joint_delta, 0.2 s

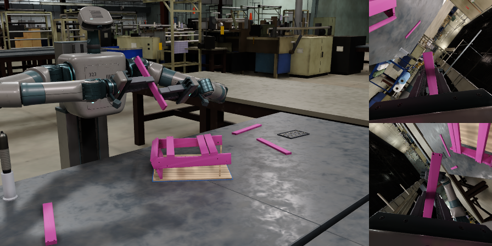R joints 91 55 -91 124 1 22 44, 501 -14 360, 0 100 0, -71 0 -70, 29. L joints 63 48 -61 116 142 -30 75, 544 6 316, 2 -100 1, 71 3 70, 29. Torso joints 605. Base. Camera 1748 -940 582, -72 65 -24, 67 74 -1

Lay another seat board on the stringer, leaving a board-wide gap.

R500500500500500500500519 L499500501500501499499471
